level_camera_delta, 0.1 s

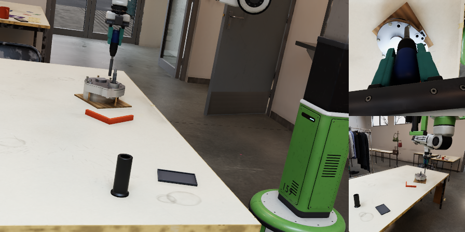R -209 302 2088, -1 100 -1, 97 1 25, 34. Base. Camera 553, 5 27 96, 99 -17 0

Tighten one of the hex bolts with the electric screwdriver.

R504502502500500500466
